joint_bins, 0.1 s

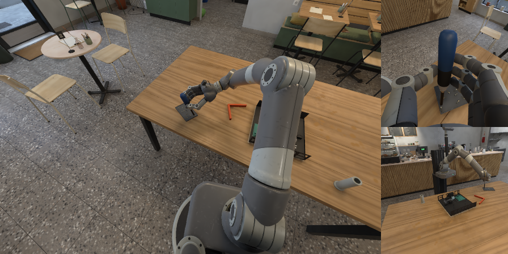R joints 4 51 17 85 23 87 -73, 590 309 161, -34 82 -46, 90 43 10, 25, tips 0 -24 176, 30 25 177, 0 25 177, -30 24 178. Torso joints 690. Base. Head 12 56. Camera 10 172 788, 55 12 -83, 21 -98 0

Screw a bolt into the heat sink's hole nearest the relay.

114 116 122 141 133 100 141 17 128 128 128 128 128 128 128 128 128 128 128 128 128 128 128 128 128 128
